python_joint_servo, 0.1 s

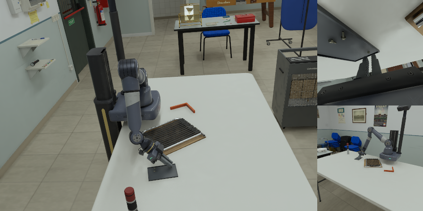R joints 84 65 90 78 45 -145, 260 -452 30, 70 -10 -71, 13 99 0, 10. Torso joints 531. Base. Camera 399 -1564 986, -13 87 -48, 99 9 -10
arm.servo_j([1.471, 1.137, 1.572, 1.367, 0.777, -2.528])
arm.gripper.move(0.010)
torso.move(0.531)
base.move(0.000, 0.000, 0.000)

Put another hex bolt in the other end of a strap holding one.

arm.servo_j([1.471, 1.146, 1.569, 1.373, 0.776, -2.536])
